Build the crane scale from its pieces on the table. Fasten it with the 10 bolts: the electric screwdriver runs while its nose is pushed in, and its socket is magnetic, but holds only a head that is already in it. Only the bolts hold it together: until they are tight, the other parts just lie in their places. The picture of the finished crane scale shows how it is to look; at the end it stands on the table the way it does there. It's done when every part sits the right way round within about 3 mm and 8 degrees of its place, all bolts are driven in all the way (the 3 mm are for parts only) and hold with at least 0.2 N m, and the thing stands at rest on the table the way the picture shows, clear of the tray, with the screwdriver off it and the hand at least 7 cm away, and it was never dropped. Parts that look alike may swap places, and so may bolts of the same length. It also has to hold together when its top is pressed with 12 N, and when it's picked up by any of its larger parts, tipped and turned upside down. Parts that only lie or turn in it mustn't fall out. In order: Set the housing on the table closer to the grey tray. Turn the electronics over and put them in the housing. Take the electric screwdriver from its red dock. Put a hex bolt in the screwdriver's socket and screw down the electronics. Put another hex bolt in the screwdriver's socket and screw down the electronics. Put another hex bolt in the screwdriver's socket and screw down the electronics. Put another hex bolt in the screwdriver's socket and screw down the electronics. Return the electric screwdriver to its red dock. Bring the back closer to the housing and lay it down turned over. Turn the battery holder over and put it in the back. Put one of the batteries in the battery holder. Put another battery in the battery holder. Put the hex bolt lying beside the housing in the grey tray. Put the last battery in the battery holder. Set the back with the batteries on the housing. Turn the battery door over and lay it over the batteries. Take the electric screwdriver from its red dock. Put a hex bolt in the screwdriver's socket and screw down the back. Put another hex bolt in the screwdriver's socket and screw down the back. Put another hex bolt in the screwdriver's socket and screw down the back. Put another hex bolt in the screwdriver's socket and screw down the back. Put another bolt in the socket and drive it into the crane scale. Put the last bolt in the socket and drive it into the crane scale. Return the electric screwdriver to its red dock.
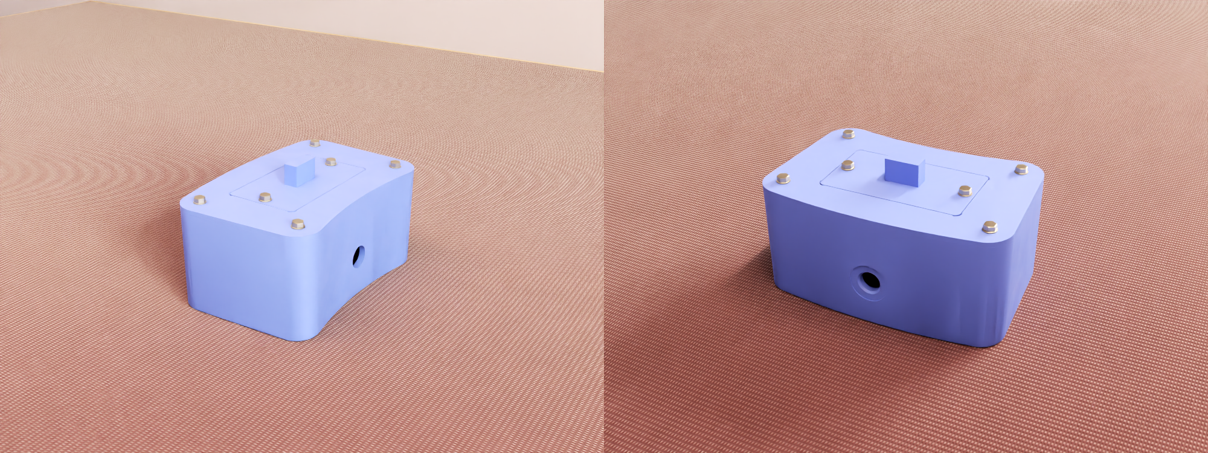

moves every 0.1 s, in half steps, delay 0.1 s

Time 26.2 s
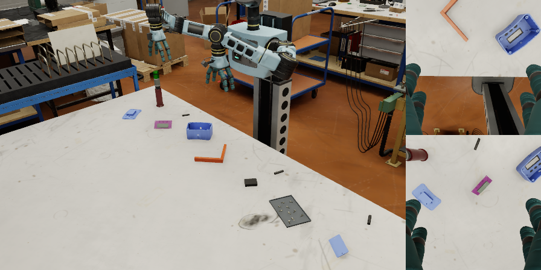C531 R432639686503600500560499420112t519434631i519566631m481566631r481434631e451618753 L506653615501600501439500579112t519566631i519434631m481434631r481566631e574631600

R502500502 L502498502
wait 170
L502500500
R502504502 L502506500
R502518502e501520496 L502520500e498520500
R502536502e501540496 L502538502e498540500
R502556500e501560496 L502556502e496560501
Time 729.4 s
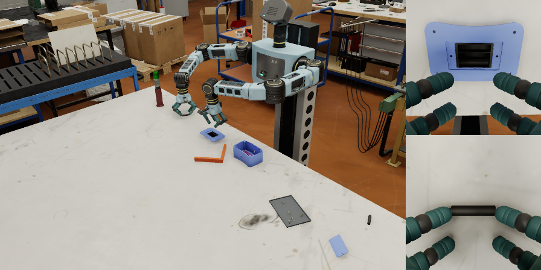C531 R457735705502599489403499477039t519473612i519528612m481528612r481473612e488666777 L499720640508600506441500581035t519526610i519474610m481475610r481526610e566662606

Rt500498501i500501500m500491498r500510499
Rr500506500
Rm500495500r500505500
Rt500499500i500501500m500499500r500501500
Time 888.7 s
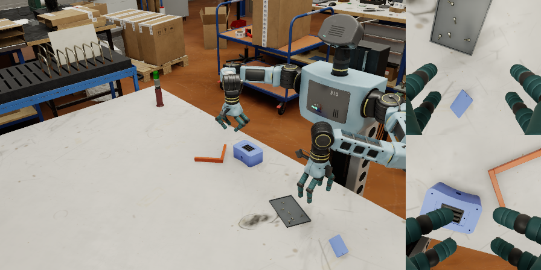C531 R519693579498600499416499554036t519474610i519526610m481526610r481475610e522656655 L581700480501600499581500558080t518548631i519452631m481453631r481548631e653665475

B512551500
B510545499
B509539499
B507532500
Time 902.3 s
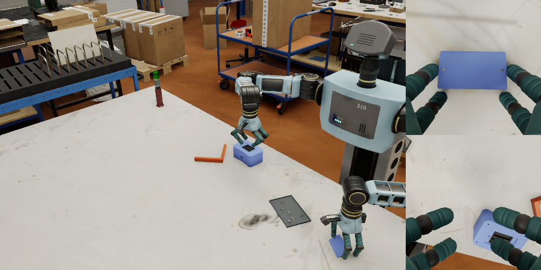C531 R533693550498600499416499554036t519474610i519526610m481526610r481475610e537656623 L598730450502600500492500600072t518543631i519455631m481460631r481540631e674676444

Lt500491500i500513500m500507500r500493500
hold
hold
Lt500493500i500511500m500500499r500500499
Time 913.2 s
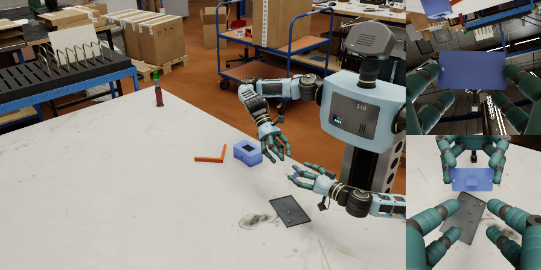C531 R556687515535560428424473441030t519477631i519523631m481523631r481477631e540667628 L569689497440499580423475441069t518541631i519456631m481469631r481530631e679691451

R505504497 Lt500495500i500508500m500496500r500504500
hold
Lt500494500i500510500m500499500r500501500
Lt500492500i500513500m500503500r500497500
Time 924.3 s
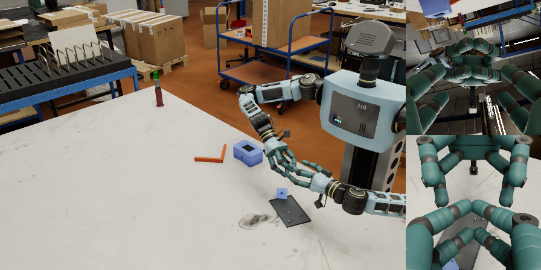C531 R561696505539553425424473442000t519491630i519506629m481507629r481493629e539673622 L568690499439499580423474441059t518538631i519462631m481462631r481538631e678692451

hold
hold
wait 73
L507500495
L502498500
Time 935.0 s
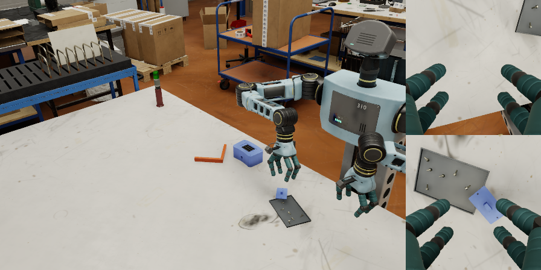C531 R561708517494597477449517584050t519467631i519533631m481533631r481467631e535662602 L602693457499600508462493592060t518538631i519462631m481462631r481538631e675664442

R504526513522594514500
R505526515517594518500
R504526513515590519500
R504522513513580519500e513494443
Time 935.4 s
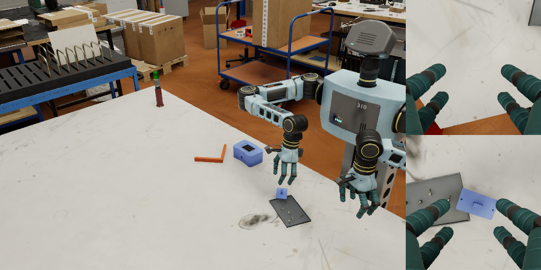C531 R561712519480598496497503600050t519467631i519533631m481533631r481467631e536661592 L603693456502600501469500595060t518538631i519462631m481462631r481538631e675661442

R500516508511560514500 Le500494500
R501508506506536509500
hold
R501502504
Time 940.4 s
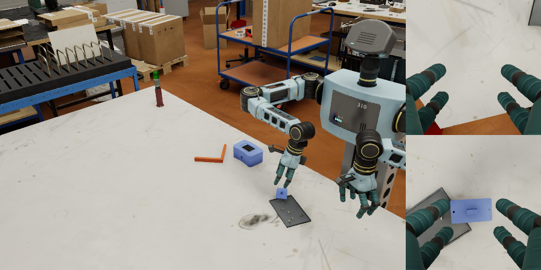C531 R561715520473596510530499595050t519467631i519533631m481533631r481467631e538659584 L603693456502600501469500595060t518538631i519462631m481462631r481538631e675660442

R513514498480494466500t500505500i500495500m500495500r500505500
R519520498471492450500t500506500i500494500m500495500r500505500
R521530498468492443500t500502499i500497499m500497499r500503499
R519538498474492454500t500510497i500484496m500484496r500516496
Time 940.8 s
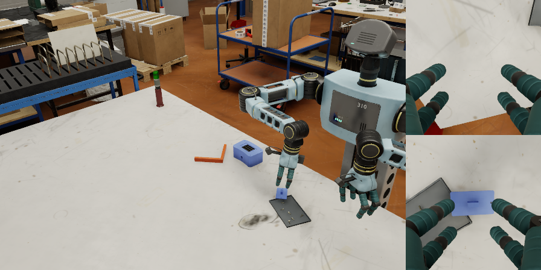C531 R563717519488599501527502596039t519473631i519527631m481527631r481472631e537662590 L603693456502600501469500595060t518538631i519462631m481462631r481538631e675660442

R513546498483496470500t500518494i500473490m500473490r500527490
R509546498491498484500t500518494i500474490m500473490r500526490
R504540499t500494503i500509503m500509503r500491503
R502526500
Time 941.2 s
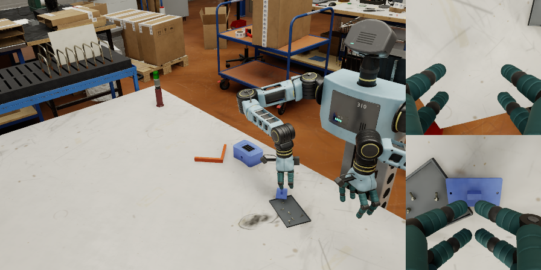C531 R566723518509599490525508596000t519489626i519505625m481506625r481494625e536669598 L603693456502600501469500595060t518538631i519462631m481462631r481538631e675660442

Rt500488504
hold
hold
hold
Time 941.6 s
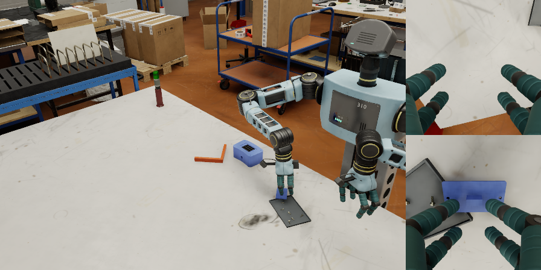C531 R566726518510599489526508596028t519477631i519521631m481521631r481478631e536670599 L603693456502600501469500595060t518538631i519462631m481462631r481538631e675660442

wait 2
R502502502
R500504502
R499506504
R497506504
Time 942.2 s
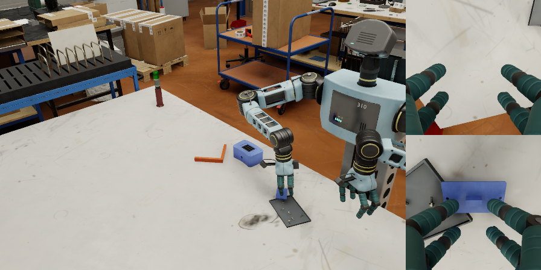C531 R566727518510599489526508596030t519477631i519523631m481523631r481477631e536671599 L603693456502600501469500595060t518538631i519462631m481462631r481538631e675660442

R499508504
hold
R502504502
hold
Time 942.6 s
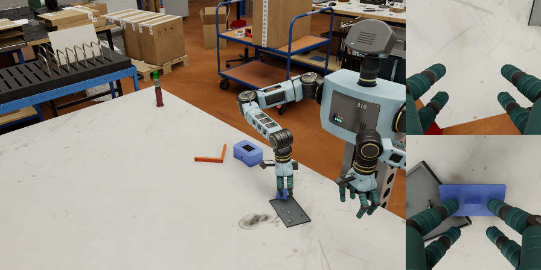C531 R566728519510599489526508596030t519477631i519523631m481523631r481477631e537671599 L603693456502600501469500595060t518538631i519462631m481462631r481538631e675660442

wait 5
Rt500505500i500495500m500495500r500505500
hold
Rt500509500i500491500m500491500r500509500
Rt500504499i500494498m500494498r500506498
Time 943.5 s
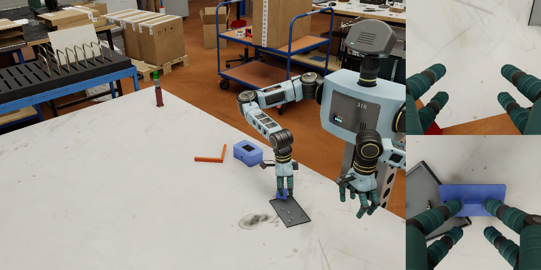C531 R566728519510599489526508596023t519481631i519519631m481519631r481480631e537671599 L603693456502600501469500595060t518538631i519462631m481462631r481538631e675660442

Rt500507498i500489497m500489497r500511497
Rt500506498i500490497m500491497r500509497
R500500502i500491497
Rt500506498i500491497m500496499r500504499
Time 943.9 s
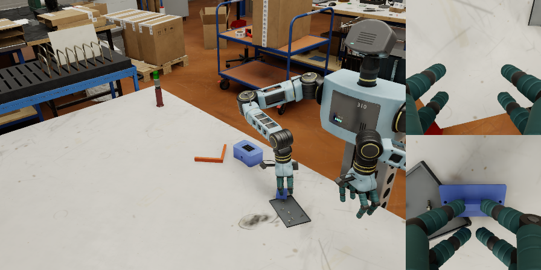C531 R566728519510599489526508596014t519485630i519515631m481509629r481491629e537671599 L603693456502600501469500595060t518538631i519462631m481462631r481538631e675660442

hold
hold
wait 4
R500494502
R500486502
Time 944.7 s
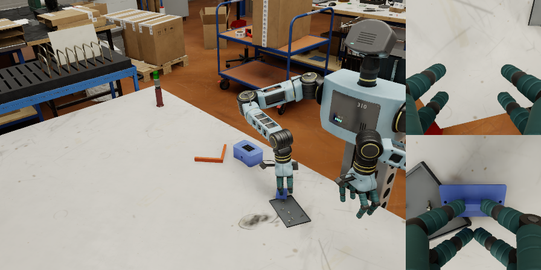C531 R566728519510599489526508596014t519485630i519514631m481507628r481493628e537671599 L603693456502600501469500595060t518538631i519462631m481462631r481538631e675660442

R500478502
R500476500
R502482500
hold
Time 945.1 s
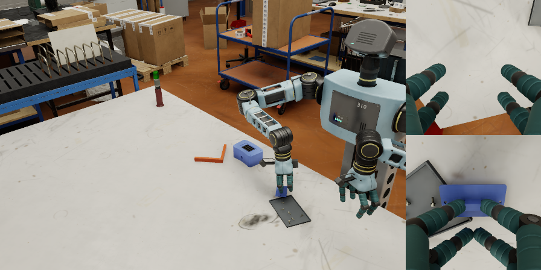C531 R565725519510599489526508596014t519485630i519515631m481507628r481493628e536670600 L603693456502600501469500595060t518538631i519462631m481462631r481538631e675660442

hold
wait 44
R500496502
R500484500
R500466498
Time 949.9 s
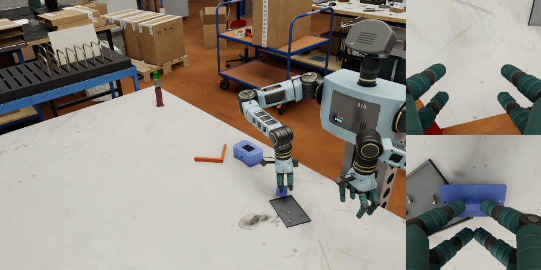C531 R566724518510599489526508596014t519485630i519515631m481507628r481493628e536670599 L603693456502600501469500595060t518538631i519462631m481462631r481538631e675660442

R498440500
R498418502
R497402504
R499396504
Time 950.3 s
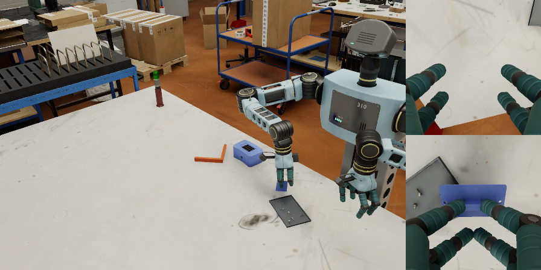C531 R565717518510599489526508596014t519485630i519515631m481507628r481493628e536667599 L603693456502600501469500595060t518538631i519462631m481462631r481538631e675660442

R502408502
R504426503
R504454501
R502476502
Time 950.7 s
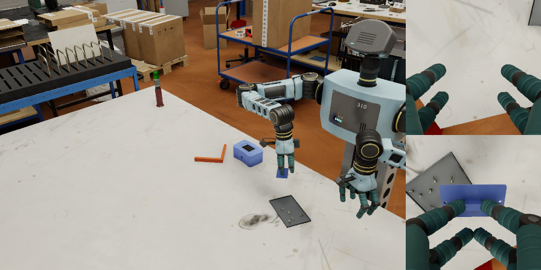C531 R565702518510599489526509596014t519485630i519515631m481507628r481493628e535661598 L603693456502600501469500595060t518538631i519462631m481462631r481538631e675660442

hold
hold
hold
hold
hold
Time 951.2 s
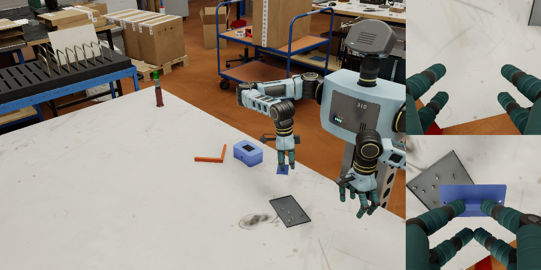C531 R565699518510599489526508596014t519485630i519515631m481507628r481493628e535660598 L603693456502600501469500595060t518538631i519462631m481462631r481538631e675660442

B498498500
B490492500
B479483500
B468473501
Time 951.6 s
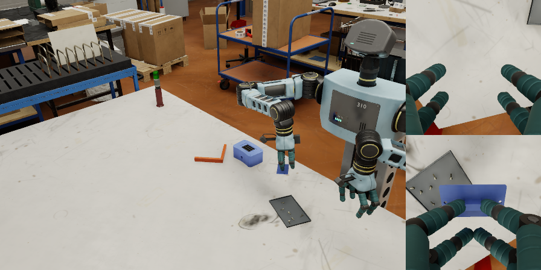C531 R566699521510599490526507596014t519485630i519515631m481507628r481493628e536660600 L604694458502600501469499595060t518538631i519462631m481462631r481538631e676660444

B460466501
B455463500
B454463500
B457465501
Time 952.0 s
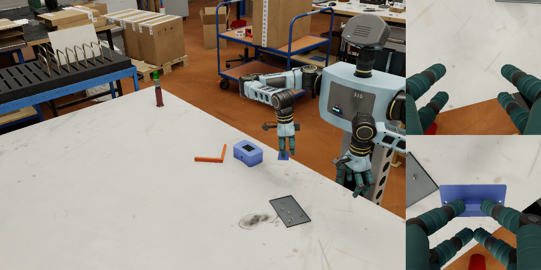C531 R571699544510599489525508596014t519485630i519515631m481507628r481493628e540660620 L609693482502600500469500595060t518538631i519462631m481462631r481538631e680660464

B463469501
B472476500
B483486500
hold
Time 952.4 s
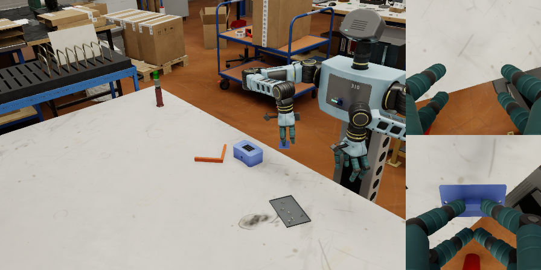C531 R575699563510599488525509596014t519485630i519515631m481507628r481493628e545660639 L613693500502600500469500595060t518538631i519462631m481462631r481538631e685660484

hold
hold
hold
hold
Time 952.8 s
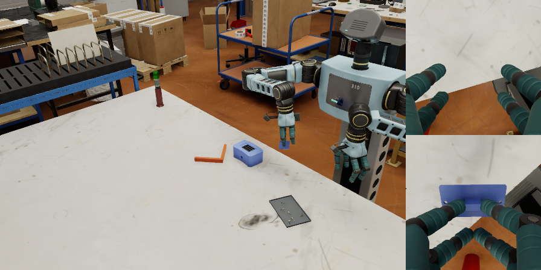C531 R575699561510599489525508596014t519485630i519515631m481507628r481493628e545660641 L613694499502600501468500595060t518538631i519462631m481462631r481538631e685660486

hold
hold
hold
hold
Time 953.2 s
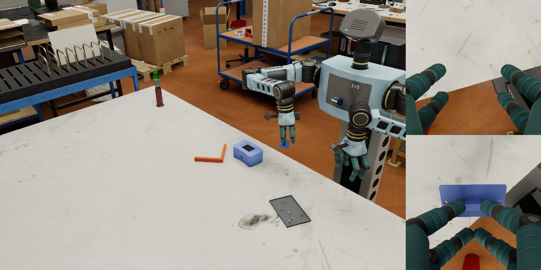C531 R575699562510599489525508596014t519485630i519515631m481507628r481493628e545660641 L614693500502600501468500595060t518538631i519462631m481462631r481538631e686660486

hold
R502498502i500490497
hold
hold
hold
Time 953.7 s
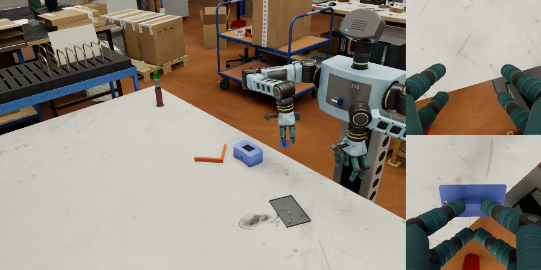C531 R575699562510599489525508596014t519485630i519514631m481507628r481493628e545660641 L614693500502600501468500595060t518538631i519462631m481462631r481538631e686660486

R499500504500498500500
R485500513502490502500
R467498524502478502500
R441498540503462505500
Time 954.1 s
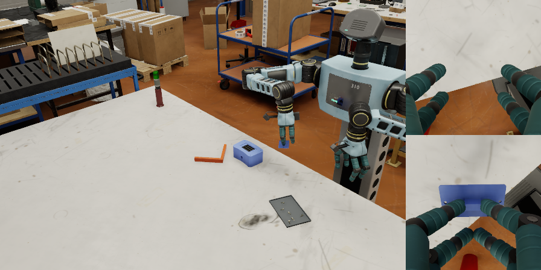C531 R574699563510599490522508597014t519485630i519514631m481507628r481493628e545660642 L614693500502600501468500595060t518538631i519462631m481462631r481538631e686660486

R421496550505448507500
R405498561506440509500
R398498566506434509500
R397500570509432508500
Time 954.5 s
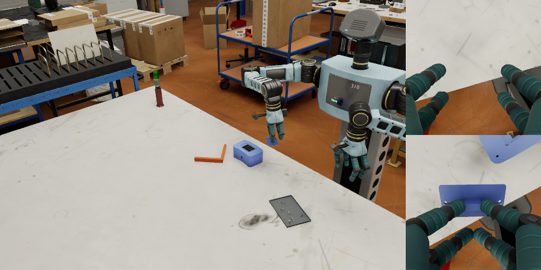C531 R564699570509599494499506600014t519485630i519514631m481507628r481493628e545659648 L614693500502600501468500595060t518538631i519462631m481462631r481538631e686660486

R399502568509430506500t500505499
R402506566509430506500i500490496
R408512564509434506500
R427532551507450503500t500506498i500491496
